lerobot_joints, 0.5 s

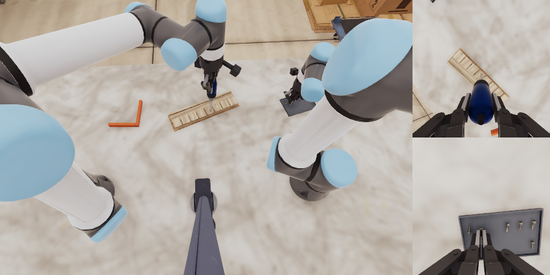R joints -23 1 143 143 90 148, 425 -427 34, 0 0 -100, 16 -99 0, 2. L joints 41 11 97 109 89 -73, 391 -51 221, -1 -2 -100, -91 41 0, 36. Camera -100 -3 841, 41 -2 -91, -6 -100 0
{"right_j1.pos": -22.5, "right_j2.pos": 0.6, "right_j3.pos": 142.6, "right_j4.pos": 143.4, "right_j5.pos": 90.1, "right_j6.pos": 148.1, "right_grip.pos": 2, "left_j1.pos": 40.9, "left_j2.pos": 11.1, "left_j3.pos": 96.8, "left_j4.pos": 108.7, "left_j5.pos": 88.8, "left_j6.pos": -73.1, "left_grip.pos": 42}

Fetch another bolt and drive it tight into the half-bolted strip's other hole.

{"right_j1.pos": -21.7, "right_j2.pos": -8.0, "right_j3.pos": 143.1, "right_j4.pos": 137.0, "right_j5.pos": 82.7, "right_j6.pos": 139.6, "right_grip.pos": 0, "left_j1.pos": 40.9, "left_j2.pos": 11.1, "left_j3.pos": 97.4, "left_j4.pos": 109.5, "left_j5.pos": 88.7, "left_j6.pos": -73.2, "left_grip.pos": 31}
